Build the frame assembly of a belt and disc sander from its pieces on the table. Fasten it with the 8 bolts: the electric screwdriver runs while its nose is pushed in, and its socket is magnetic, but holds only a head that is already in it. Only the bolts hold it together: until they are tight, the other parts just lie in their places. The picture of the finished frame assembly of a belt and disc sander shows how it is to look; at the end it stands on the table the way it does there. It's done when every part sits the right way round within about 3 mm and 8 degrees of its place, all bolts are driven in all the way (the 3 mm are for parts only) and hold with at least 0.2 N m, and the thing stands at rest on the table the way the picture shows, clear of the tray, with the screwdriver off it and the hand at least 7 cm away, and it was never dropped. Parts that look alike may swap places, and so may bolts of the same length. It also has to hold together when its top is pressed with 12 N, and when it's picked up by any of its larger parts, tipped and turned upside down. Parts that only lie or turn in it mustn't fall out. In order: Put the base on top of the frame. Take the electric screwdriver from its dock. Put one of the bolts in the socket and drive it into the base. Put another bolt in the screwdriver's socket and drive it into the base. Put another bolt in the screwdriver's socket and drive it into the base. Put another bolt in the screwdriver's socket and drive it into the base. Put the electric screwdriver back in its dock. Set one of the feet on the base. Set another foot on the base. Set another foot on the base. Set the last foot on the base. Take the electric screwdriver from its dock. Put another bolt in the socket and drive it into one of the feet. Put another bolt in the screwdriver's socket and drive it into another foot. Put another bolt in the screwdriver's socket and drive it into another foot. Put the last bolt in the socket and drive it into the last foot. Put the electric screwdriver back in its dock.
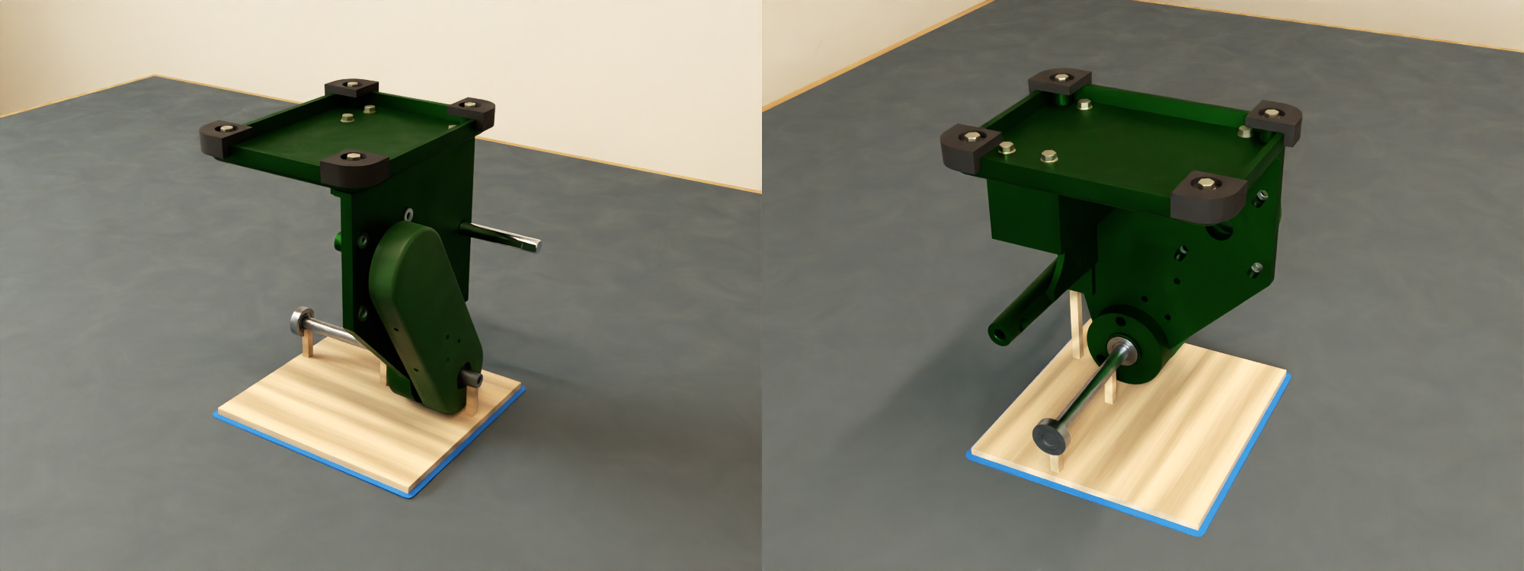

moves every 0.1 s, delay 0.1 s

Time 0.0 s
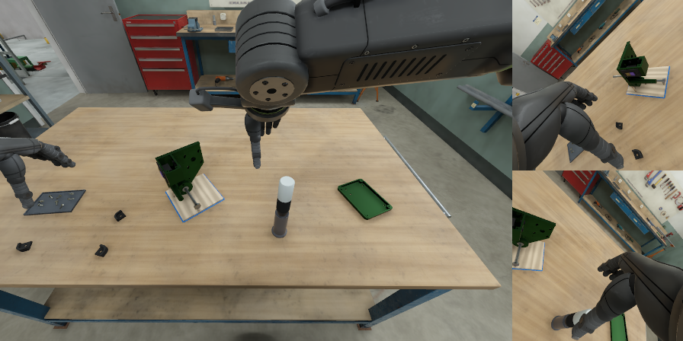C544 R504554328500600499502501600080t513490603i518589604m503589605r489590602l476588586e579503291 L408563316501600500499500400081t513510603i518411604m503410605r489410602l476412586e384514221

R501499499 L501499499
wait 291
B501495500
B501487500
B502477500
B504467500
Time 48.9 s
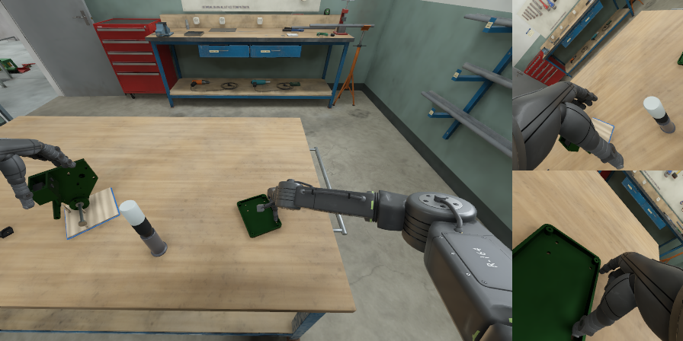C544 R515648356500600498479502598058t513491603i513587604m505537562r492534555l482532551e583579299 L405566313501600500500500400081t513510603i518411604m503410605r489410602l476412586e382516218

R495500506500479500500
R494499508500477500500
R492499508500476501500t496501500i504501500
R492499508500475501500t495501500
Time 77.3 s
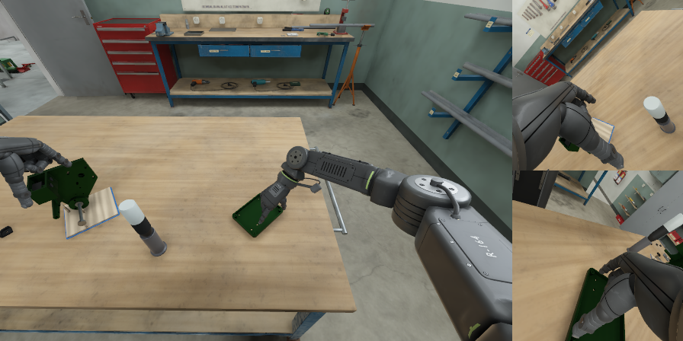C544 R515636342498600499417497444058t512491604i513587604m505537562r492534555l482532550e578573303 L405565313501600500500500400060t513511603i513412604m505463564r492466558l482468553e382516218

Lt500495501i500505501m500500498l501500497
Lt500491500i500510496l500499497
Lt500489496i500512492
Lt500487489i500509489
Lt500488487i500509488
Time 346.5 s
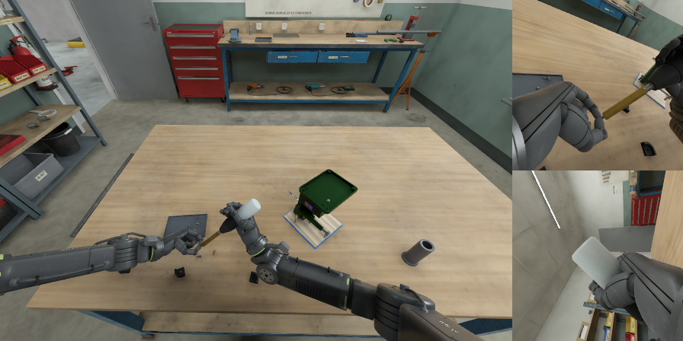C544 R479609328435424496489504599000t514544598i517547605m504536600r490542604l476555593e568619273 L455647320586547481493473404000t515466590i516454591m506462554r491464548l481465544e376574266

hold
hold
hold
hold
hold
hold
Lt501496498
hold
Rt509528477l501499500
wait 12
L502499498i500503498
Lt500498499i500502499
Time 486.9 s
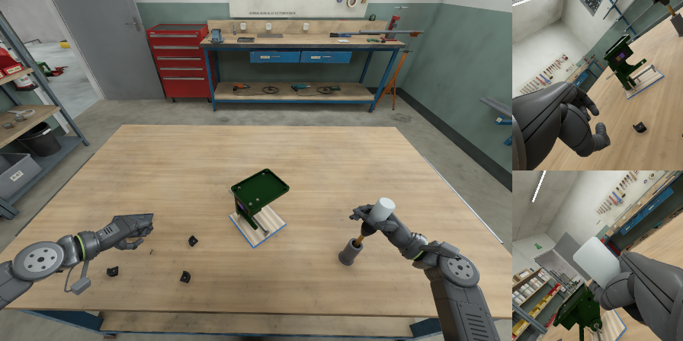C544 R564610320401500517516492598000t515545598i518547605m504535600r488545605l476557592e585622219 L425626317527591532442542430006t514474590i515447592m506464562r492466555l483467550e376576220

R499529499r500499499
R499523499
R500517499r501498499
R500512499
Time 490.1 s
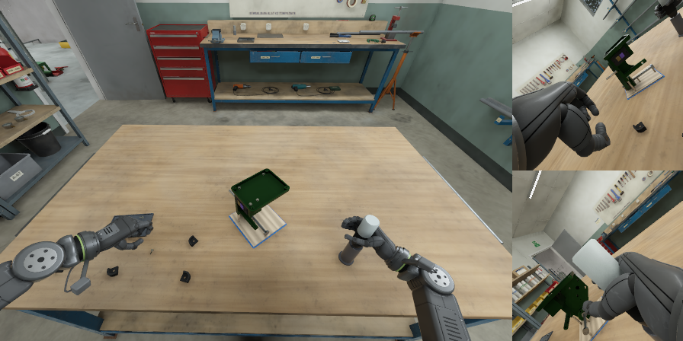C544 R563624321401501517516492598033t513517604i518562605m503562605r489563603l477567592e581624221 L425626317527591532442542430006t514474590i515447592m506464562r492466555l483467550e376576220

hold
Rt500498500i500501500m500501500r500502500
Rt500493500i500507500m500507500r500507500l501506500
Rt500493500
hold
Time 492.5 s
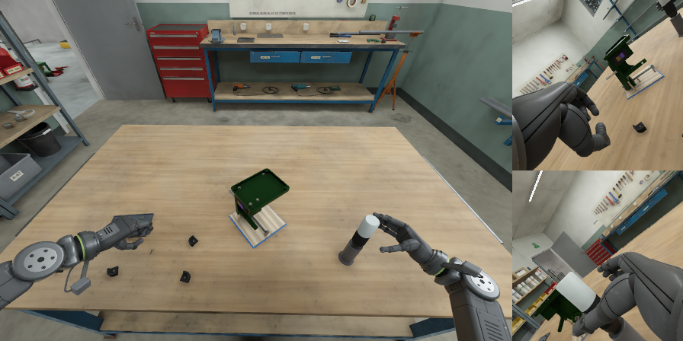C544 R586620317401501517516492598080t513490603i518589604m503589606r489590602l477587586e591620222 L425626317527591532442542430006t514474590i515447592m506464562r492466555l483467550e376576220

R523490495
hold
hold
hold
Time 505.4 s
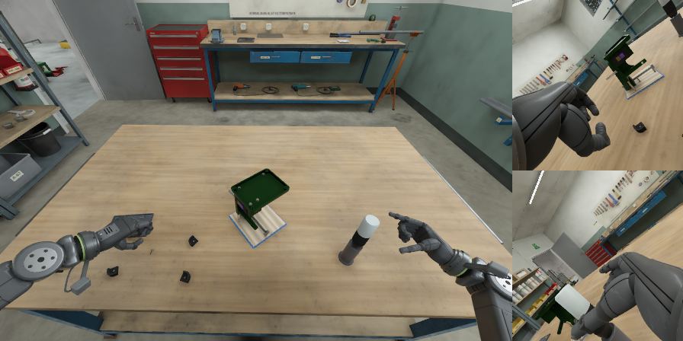C544 R592618316401501517516492598061t513489603i513588604m505537567r491534561l482531556e595617222 L425626317527591532442542430006t514474590i515447592m506464562r492466555l483467550e376576220

Rm500500496
Rt499504501i499496501r500500496l500501498
Rt499509501i499491499
Rt500511497i500488493
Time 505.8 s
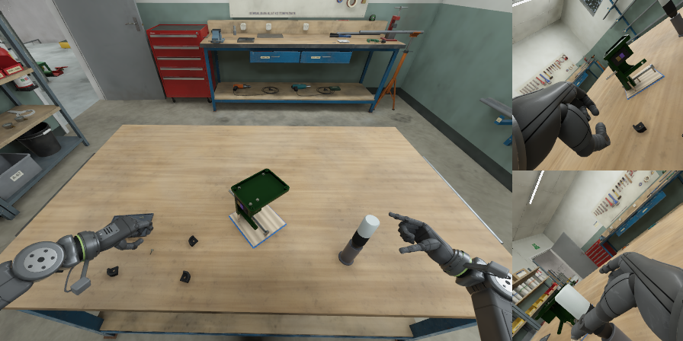C544 R592618316401501517516492598057t513491604i513585605m505537563r492533556l482533551e595617222 L425626317527591532442542430006t514474590i515447592m506464562r492466555l483467550e376576220

Rt500513491i500489490
Rt500512487i500490487
Rt500510489i500492492
Rt500504494i500497496
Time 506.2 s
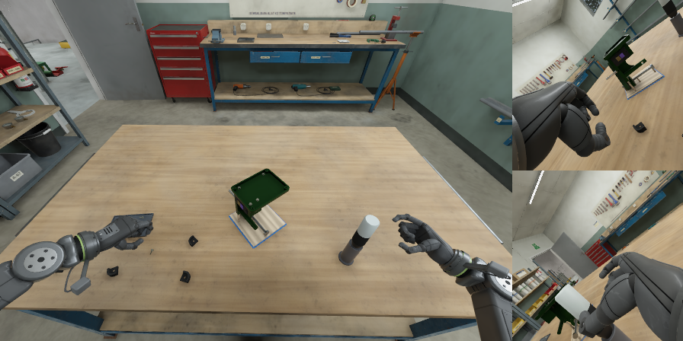C544 R592618316401501517516492598033t513507595i513570594m505537562r491533555l482533550e595617222 L425626317527591532442542430006t514474590i515447592m506464562r492466555l483467550e376576220

Rt500503498i500498499
Ri501496499
Rt500507499i501491498m500500498r500501498l501500499
Rt500500499i500499500m500499500r500500499l501500500
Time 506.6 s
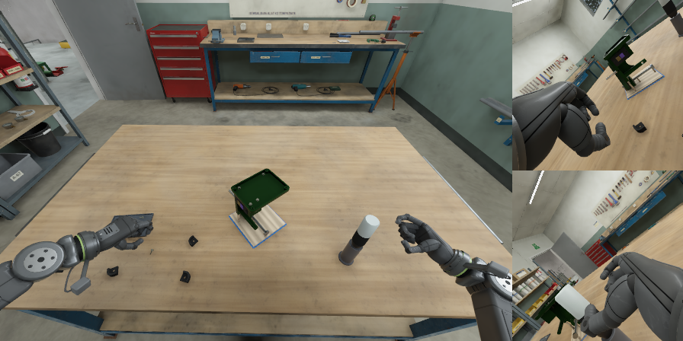C544 R592618316401501517516492598027t513511591i513565591m505537562r491533555l482533550e595617222 L425626317527591532442542430006t514474590i515447592m506464562r492466555l483467550e376576220

Rt500501500m500500501r500500501
Rm500500501
hold
Ri500501500
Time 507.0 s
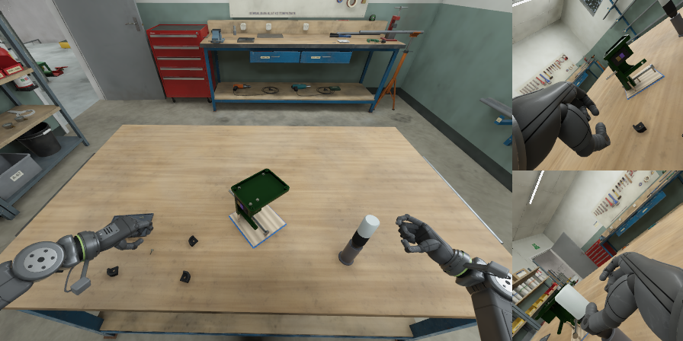C544 R592618316401501517516492598025t513513591i513566591m505537562r491533556l482533550e595617222 L425626317527591532442542430006t514474590i515447592m506464562r492466555l483467550e376576220

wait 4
R495494500502500498500 L493501499499498500500
R487485500504500496500 L481503499497495501500i500499500
R476473501507501492500 L465507499495492502500t500501501
R467464501510502489500 L452510499494488503500
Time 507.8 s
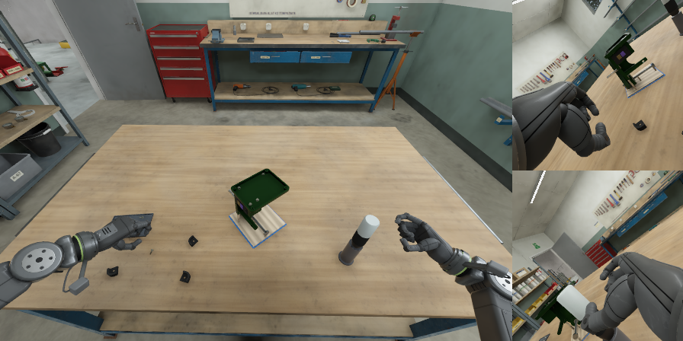C544 R590616316401502516516490598025t513513591i513566591m505537562r491533556l482533550e595617221 L423626317526591531443541429006t514474590i515447592m506464562r492466555l483467550e376576219

R459457502513502486500 L443513499492486503500t500501500i500499500
R455454502515502485500e498500493 L438515498491484503500e504505490
R454452503516502485500 L436516498491484503500t501501500i500499500
R455451504516502485500 L437517497491483504500
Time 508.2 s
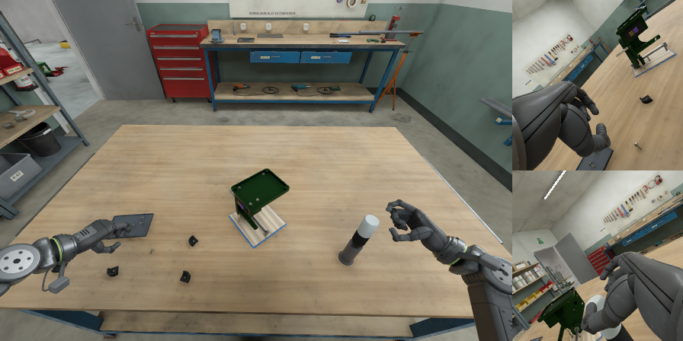C544 R576602317404517520515472595025t513513591i513566591m505537562r491533556l482533550e594617218 L403631316519595526455532416008t514475590i515446592m506464562r492466555l483467550e378578215

R458454503517502486500 L437520497491483504500t500501500i500499500e497494504
R463461502518502487500 L436522497491483504500
R470469501520502490500 L437525498491483504500
R476477501522501491500 L439527498491484504500
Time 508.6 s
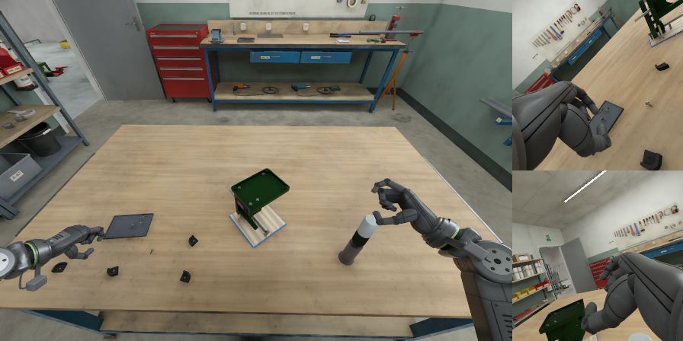C544 R562587319408528527511452587025t513513591i513566591m505537562r491533556l482533550e594618220 L381638315511598519471521407009t514476590i515445592m506464562r492466555l483467550e377577217

R480483501523501493500 L440529499491484505500e494495523
R483486500523501493500 L440529499491485505500
R484488500523501494500 L441528499491485505500
R484488500523501494500 L443527498492485504500
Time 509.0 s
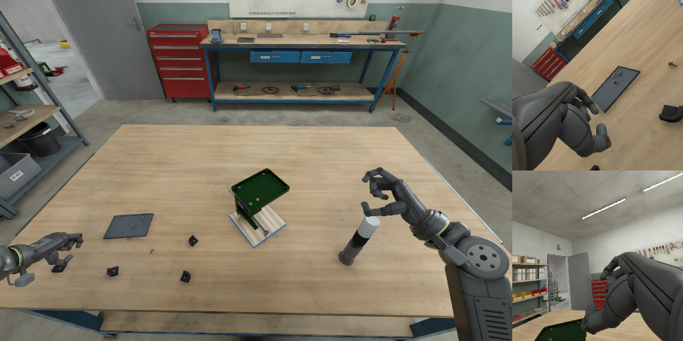C544 R555582319411528536507430571025t513513591i513566591m505537562r491533556l482533550e586623224 L361648314505599510488510401009t514476590i515445592m506464562r492466555l483467550e376578225

R483488501524501494500 L448523498493486504500
R482488501523501493500 L455520498494488504500
R483488501523501493500 L468514499495492503500
R484488500523500493500
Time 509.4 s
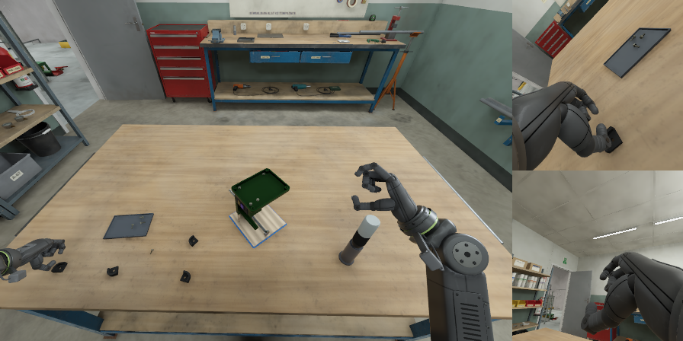C544 R549578320414524544501413550025t513513591i513566591m505537562r491533556l482533550e578626230 L344656313501600502503502400009t514476590i515445592m506464562r492466555l483467550e378583233

R485489500524500494500e481506517
R484489500524500494500e488503515
R483490501523501494500e497501513
R483490501523501493500e500499513
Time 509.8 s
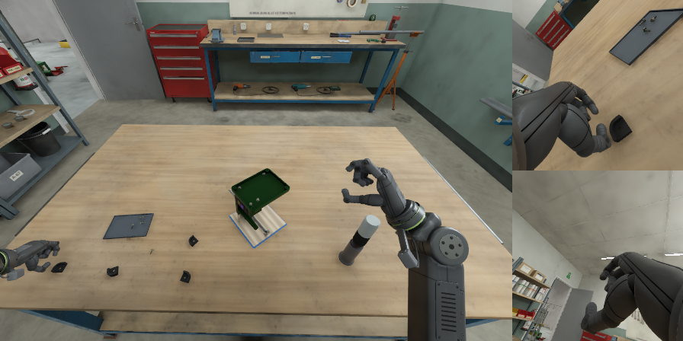C544 R543574321415517550494403524025t513513591i513566591m505537562r491533556l482533550e573628235 L341658313500600500505500400009t514476590i515445592m506464562r492466555l483467550e378583234

R483490501523501493500e500499515
R484489501523501493500e500499516
R484489501522501494500e498499518
R485489500522501494500e498499518
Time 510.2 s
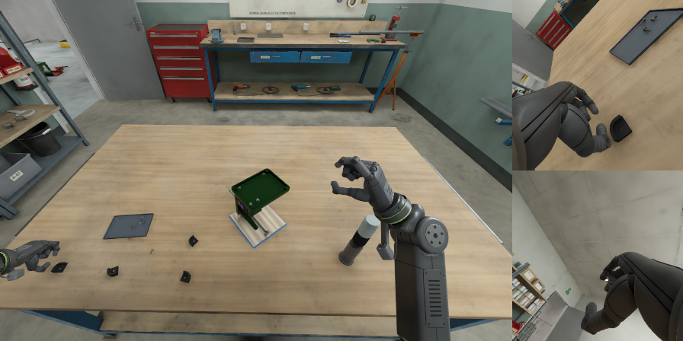C544 R537570322417510555487401497025t513513591i513566591m505537562r491533556l482533550e573628240 L341658313500600500505500400009t514476590i515445592m506464562r492466555l483467550e378584234

R486490500520500495500e502498516
R489492500517500495500
R493494500511500497500
R497496499506500498500
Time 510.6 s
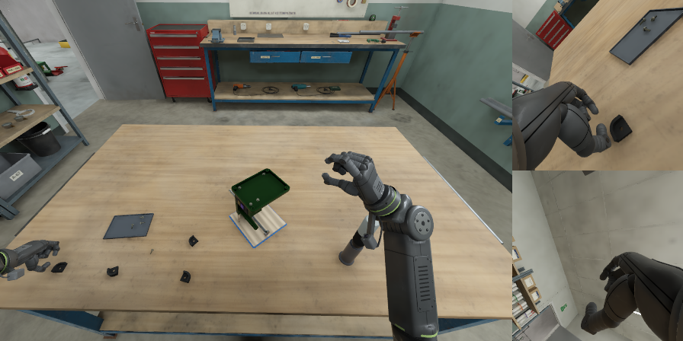C544 R533567323418502557481405476025t513513591i513566591m505537562r491533556l482533550e573627245 L341658313500600500505500400009t514476590i515445592m506464562r492466555l483467550e378583234

hold
hold
R501500499
hold
hold
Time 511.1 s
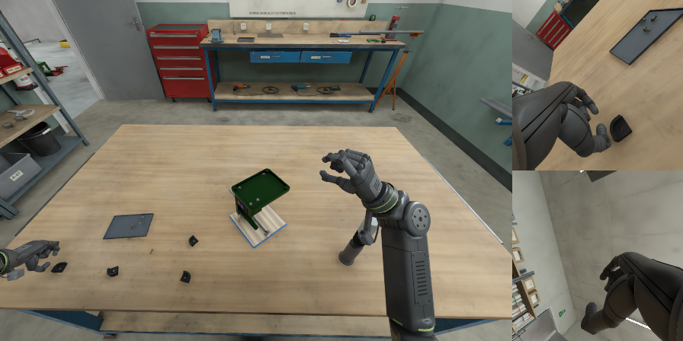C544 R532567323418501557480406472025t513513591i513566591m505537562r491533556l482533550e572627246 L341658313500600500505500400009t514476590i515445592m506464562r492466555l483467550e378583234

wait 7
L501500499
L504503499
L508508499501499500500
L510512499
L510515499
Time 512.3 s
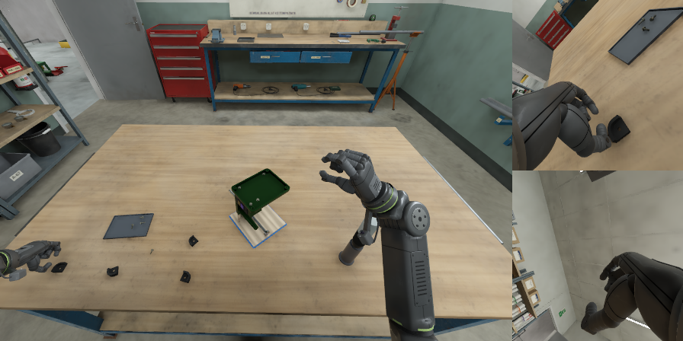C544 R532567323418501557480406472025t513513591i513566591m505537562r491533556l482533550e572627246 L343660313500600500506500400009t514476590i515445592m506464562r492466555l483467550e379585234

L508515499
L505512499
L503507499
hold
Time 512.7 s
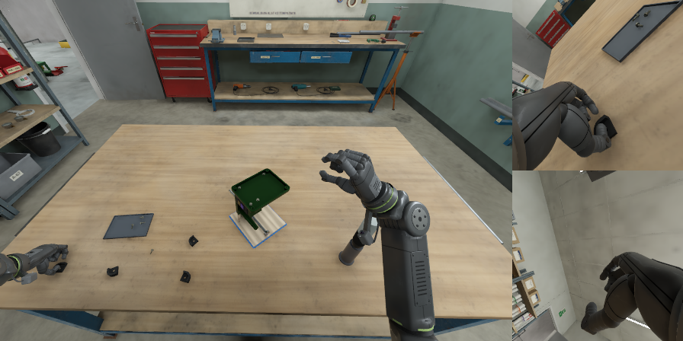C544 R532567323418501557480406472025t513513591i513566591m505537562r491533556l482533550e572627246 L345665313500600501506501400009t514476590i515445592m506464562r492466555l483467550e380588234

hold
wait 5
L501500499t500498500i500502500
L501501499t500497499i500503499
L501502499t501495498i501505497m500500498r500500498l500500498
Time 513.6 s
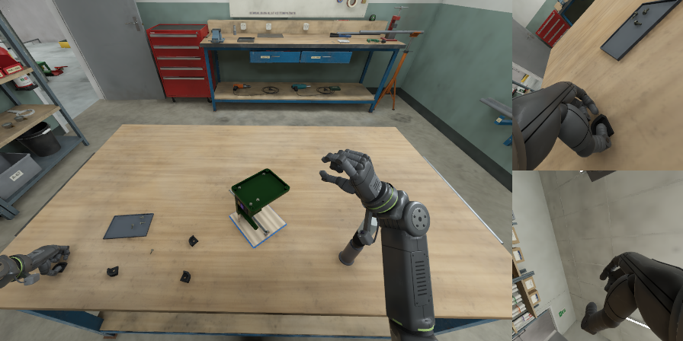C544 R532567323418501557480406472025t513513591i513566591m505537562r491533556l482533550e572627246 L345665313500600501506501400008t514475590i515446592m506464562r492466555l483467550e380589234

Lt501493498i501507497m500500497
Lt501497499i501503499r500500497
Lt500497499i500503499m500500497l501500498
Lt500497500i500502500m500500497r500500498
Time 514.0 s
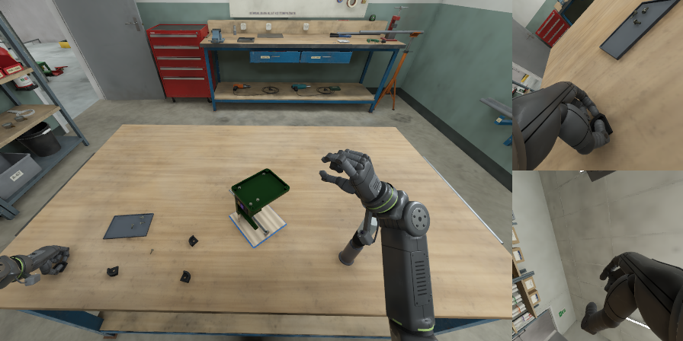C544 R532567323418501557480406472025t513513591i513566591m505537562r491533556l482533550e572627246 L345666313500600501506501400000t515470588i516451589m506464559r492466553l482467548e380589235

Li500503499r500500498l500500498
L501500500t500496500i500503500m500500497r500500498l500500498
Li500504499r500500498
L501501499i500503500m500500497r500500498l500499498
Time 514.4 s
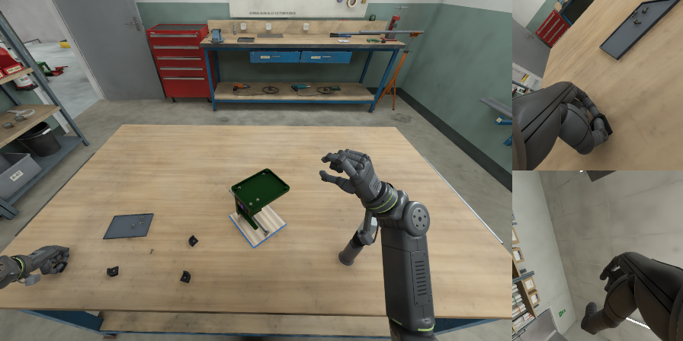C544 R532567323418501557480406472025t513513591i513566591m505537562r491533556l482533550e572627246 L345666313500600501506501400000t515468588i516453590m506464556r492467551l482467545e381589235

Lt500498500i500502500m500499498r500499498
Lm500499499
Lt501496499i501504498l500499499
Lm500499500r500499499
Lt501495499i501505498m500499499
hold
Lr500499499
L501501499l500499500
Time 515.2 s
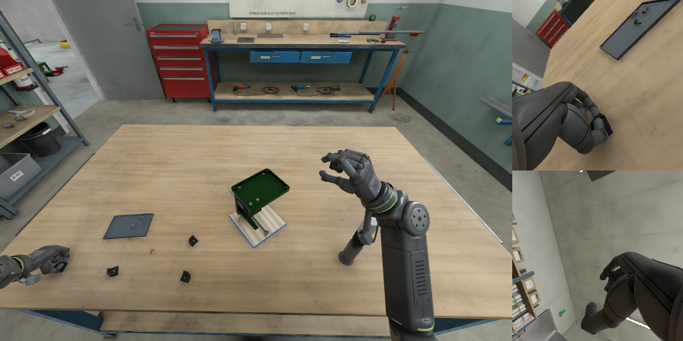C544 R532567323418501557480406472025t513513591i513566591m505537562r491533556l482533550e572627246 L345666313500600501506501400000t515468589i516453591m506462553r492464547l482465543e380589235

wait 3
Le512521497
hold
Li501505497
R497498498500498500500 L501498499t501495498
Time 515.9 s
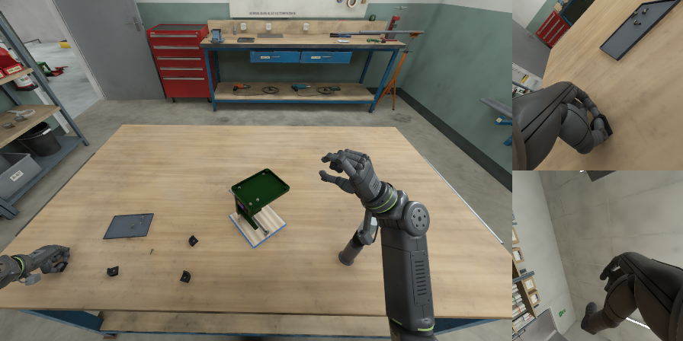C544 R532567323418501557480406472025t513513591i513566591m505537562r491533556l482533550e572627246 L345666314500600501506501400000t515468589i516453591m506462553r492464547l482465543e383594234

R490497497500495500500 L502491499500499500500
R481494495500490500500 L506482499501498498500
R474492494500486501500e498497518 L513473500502498496500i501506497
R468491493500483501500 L524467499503497493500
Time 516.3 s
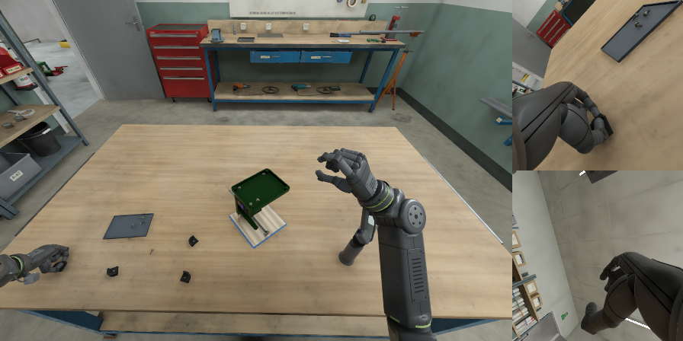C544 R527565322414501551482406471025t513513591i513566591m505537562r491533556l482533550e572627249 L346663313501600501507501400000t515468589i516453591m506462553r492464547l482465543e382591230

R463493492501481500500 L535463498505496490500
R459497491501479500500e493494525 L544461497506494487500t501494498
R457502491500478500500e496493525 L550459498507493485500
R458508492500479500500e498492523 L554458499508493484500
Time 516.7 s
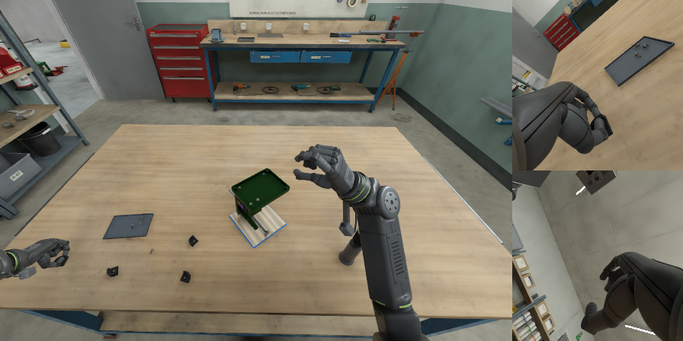C544 R514563319405500530489406467025t513513591i513566591m505537562r491533556l482533550e569625257 L357651313512599507513506401000t515467590i516453591m506462553r492464547l482465543e379583220

R461512493500480500500e499492522 L556457500508493484500e506499471
R466514494500482500500 L557457499508493483500
R471513494500485500500e493494517 L558458499508493483500
R479510496500489500500 L558459498508493483500
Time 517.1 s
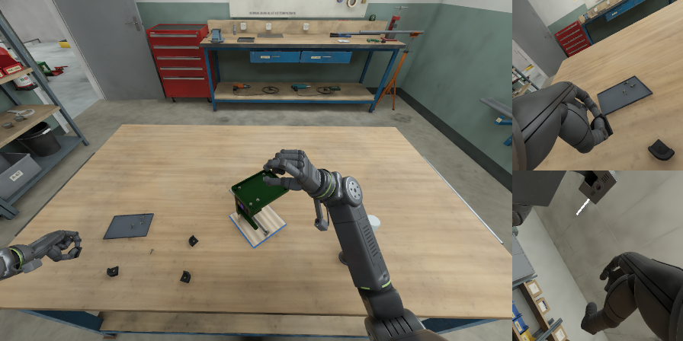C544 R502567317401500510497406466025t513513591i513566591m505537562r491533556l482533550e568623263 L374639314526595516522511403000t515467590i516453591m506462553r492464547l482465543e381583213

R488506497 L557460498508493483500
R496502498 L556460498508493483500
L555459499509493483500
L556459499508493483500
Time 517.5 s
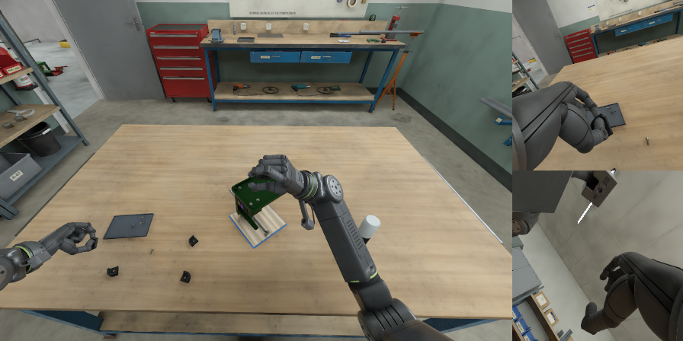C544 R496570315400500500500406466025t513513591i513566591m505537562r491533556l482533550e566622265 L395623314543585529534515407000t515467590i516453591m506462553r492464547l482465543e387589204

L556459499508495483500
L557460499508498483500
L558462499508502483500e511517502
L558464499508506482500
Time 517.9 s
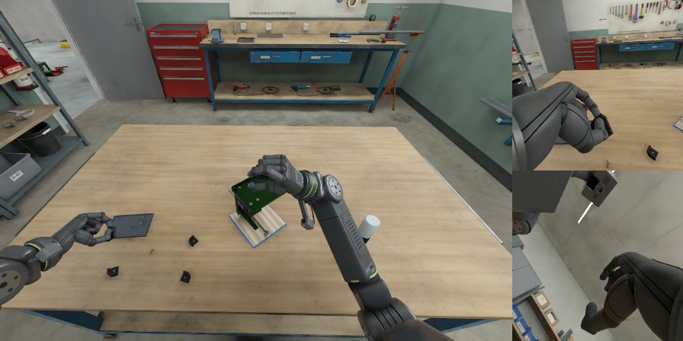C544 R496570315400500500500406466025t513513591i513566591m505537562r491533556l482533550e566622266 L414610314556573539542516411000t515467590i516453591m506462553r492464547l482465543e392596203

L557467500508510482500
L557469500509513483500
L557469501509515483500
L558468501509516482500
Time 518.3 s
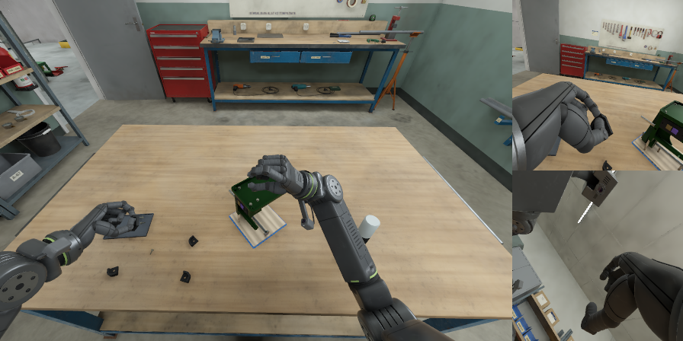C544 R496570315400500500500406466025t513513591i513566591m505537562r491533556l482533550e566622266 L432600315571558539537516408000t515467590i516453591m506462553r492464547l482465543e393599206

L559468502509516482500
L560468502509516482500
L560468502509516482500
L560468502509516483500
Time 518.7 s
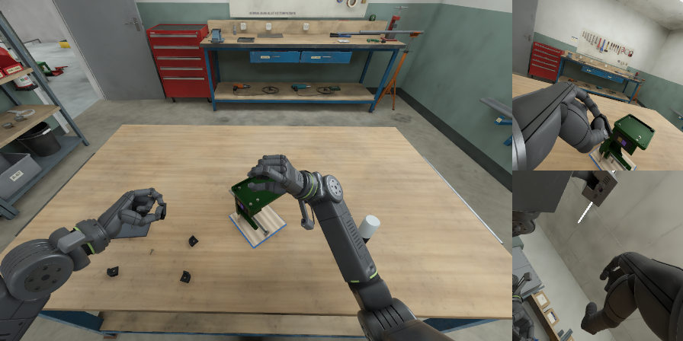C544 R496570315400500501500406466025t513513591i513566591m505537562r491533556l482533550e566622265 L454588316589536528522521405000t515467590i516453591m506462553r492464547l482465543e393605219

L558469502509516483500
L557470502508516484500
L557470502508515484500
L553471502507514485500
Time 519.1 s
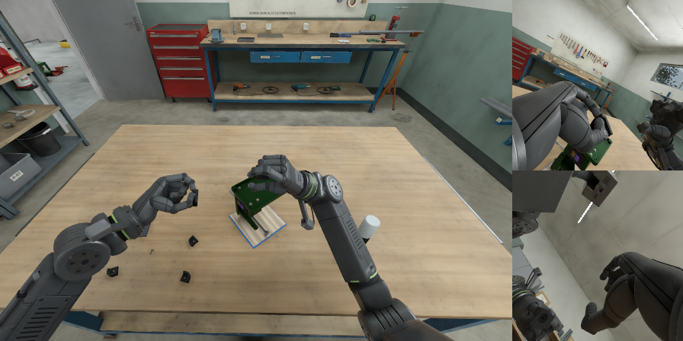C544 R496570315400500501500406466025t513513591i513566591m505537562r491533556l482533550e566622265 L474577316598515514509527404000t515467590i516453591m506462553r492464547l482465543e400613234

L547475502507512487500
L534481501505509491500
L520489500503505495500
hold
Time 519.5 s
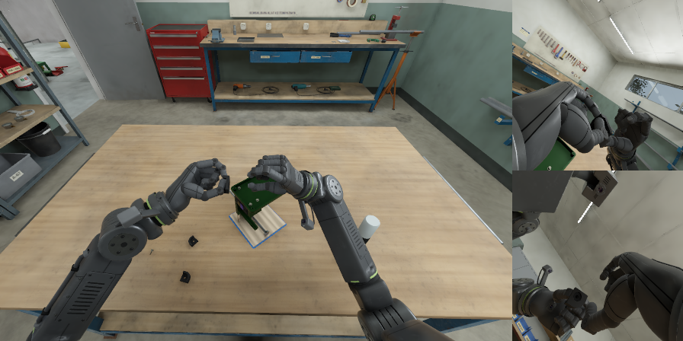C544 R496570315400500501500406466025t513513591i513566591m505537562r491533556l482533550e566622265 L488569317600502502501533405000t515467590i516453591m506462553r492464547l482465543e407617244

hold
hold
hold
hold
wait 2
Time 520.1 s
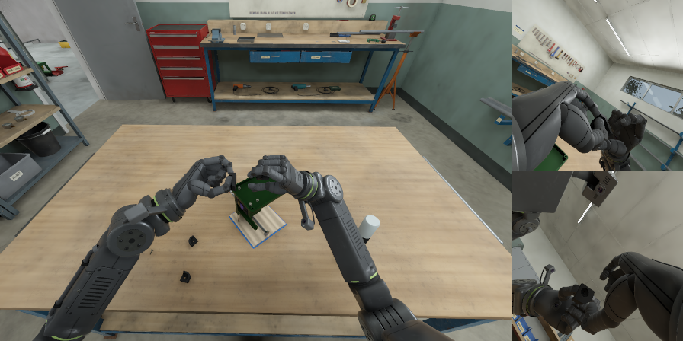C544 R496570315400500500500406466025t513513591i513566591m505537562r491533556l482533550e566622265 L490568317600500500500533406000t515467590i516453591m506462553r492464547l482465543e408618246

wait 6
R500500498
R496500497502501501500
R491501495503501502500
R486502494504502503500e490503498
R483503494505502504500
R483502495i500499500
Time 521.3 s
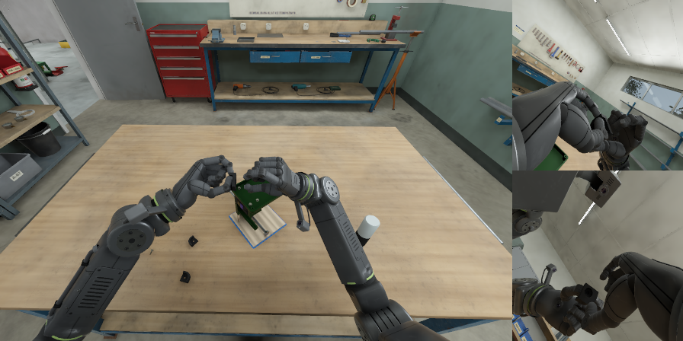C544 R493570314400498502501407463025t513513591i513566591m505537562r491533556l482533550e564623264 L490568317600500500500533406000t515467590i516453591m506462553r492464547l482465543e408618246

R486500497t500502500i500498500
R491499498i500499500
R495499499t501504499i501497499m500500498r500501498l500500499
Rt501504499i501496499m500500497r500500497l500500498
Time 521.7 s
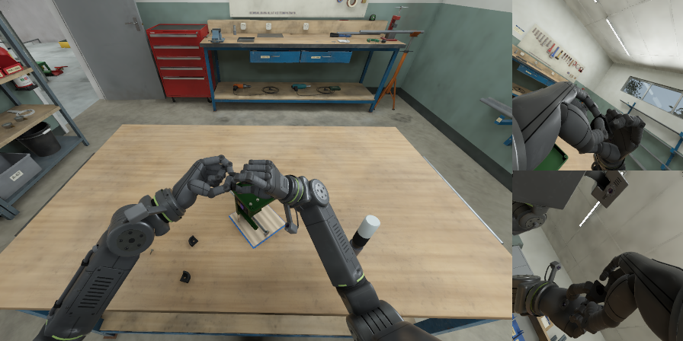C544 R488570313400495503503408460023t513515591i513564591m505537562r491533556l482533550e560623264 L490568317600500500500533406000t515467590i516453591m506462553r492464547l482465543e409618246

hold
Rt500503500i500497500m500500497r500500498l500500498
Rt500502500m500500497r500500498l500500498
Rt500503500i500498500r500500498
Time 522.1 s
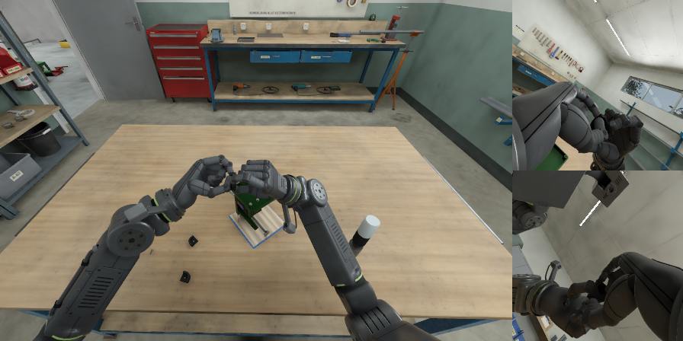C544 R488570313400495503503408460017t514519590i514560590m505537559r492534553l482533547e560623265 L490568317600500500500533406000t515467590i516453591m506462553r492464547l482465543e409618246

Rt500503500i500497500m500500497r500500498l501501498
Rr500500498
Rt500503499i500497500m500500498r500501498l500501498
Rt501504499m500501498 Lt501495497
